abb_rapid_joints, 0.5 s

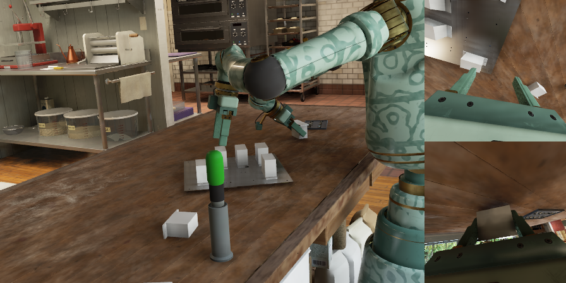R joints 76 17 -99 50 130 -141 -135, 480 -279 31, -49 -51 -71, 73 -69 0, 66. L joints 71 56 -68 112 101 -116 131, 483 302 152, 16 14 -98, -64 76 0, 81. Torso joints 307. Base. Camera -182 1422 476, 51 -82 -25, -86 -51 -7
T_ROB_R: MoveAbsJ [75.9,16.6,-98.5,49.6,129.6,-140.9,-135.1], vmax, fine, tool0;
T_ROB_R: g_MoveTo 65.8;
T_ROB_L: MoveAbsJ [70.5,55.8,-68.3,112.2,101.2,-116.1,130.9], vmax, fine, tool0;
T_ROB_L: g_MoveTo 80.7;
Set_torso [306.7];
Set_base [0.0,0.0,0.0];

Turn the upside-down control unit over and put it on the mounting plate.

T_ROB_R: MoveAbsJ [79.0,18.2,-100.4,53.7,135.4,-143.9,-130.9], vmax, fine, tool0;
T_ROB_R: g_MoveTo 55.8;
